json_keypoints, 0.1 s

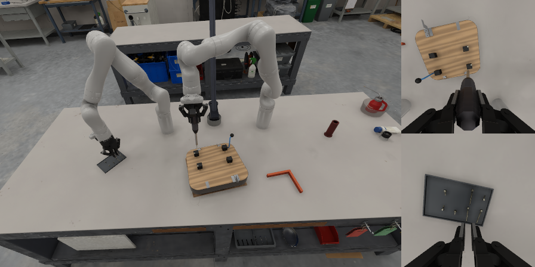R 309 -602 69, 0 3 -100, -88 48 1, 11. L 340 -118 330, 1 0 -100, 0 -100 0, 30. Camera 1043 -77 929, -71 -2 -71, 2 100 -5
{"right": {"points": [309.1, -606.1, 188.9, 323.0, -609.4, 68.8, 296.0, -594.6, 69.2]}, "left": {"points": [339.0, -118.0, 449.9, 340.2, -143.7, 330.0, 340.2, -93.2, 329.8]}}

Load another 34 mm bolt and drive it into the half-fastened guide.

{"right": {"points": [306.0, -609.6, 177.4, 319.0, -618.3, 57.4, 293.8, -600.7, 57.3]}, "left": {"points": [339.0, -117.9, 450.8, 340.2, -138.2, 330.9, 340.2, -98.6, 330.7]}}
